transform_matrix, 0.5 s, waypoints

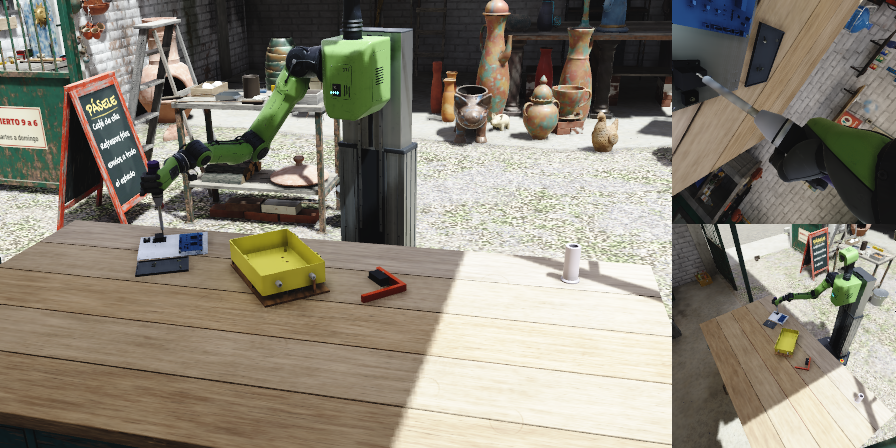R 626 -433 960, 63 -77 -12, 74 64 -22, 0, tips 37 65 102, 20 35 72, 6 34 71, -9 30 66. Base. Camera 2001 1098 1590, -80 -48 -37, -51 86 -3
matrix: -0.247 0.740 0.626 0.626 -0.047 0.636 -0.770 -0.433 -0.968 -0.220 -0.122 0.960; gripper: 0.000; thumb: 0.037 0.065 0.102; index: 0.020 0.035 0.072; middle: 0.006 0.034 0.071; ring: -0.009 0.030 0.066
base: 0.000 0.000 0.000

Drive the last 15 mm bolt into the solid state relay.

matrix: -0.246 0.728 0.640 0.622 -0.047 0.650 -0.758 -0.427 -0.968 -0.217 -0.125 0.952; thumb: 0.034 0.070 0.099; index: 0.023 0.043 0.056; middle: 0.006 0.044 0.056; ring: -0.011 0.044 0.054
